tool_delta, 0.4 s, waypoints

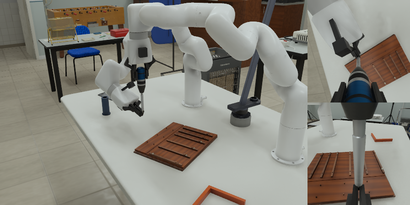R -83 551 1224, 70 38 -61, -66 0 -75, 2. L -65 370 1208, 1 100 0, 93 -1 35, 37. Camera 688, -1 39 92, 100 3 0

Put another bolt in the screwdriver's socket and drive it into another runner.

R500500500500500500498 L500501499500500464490
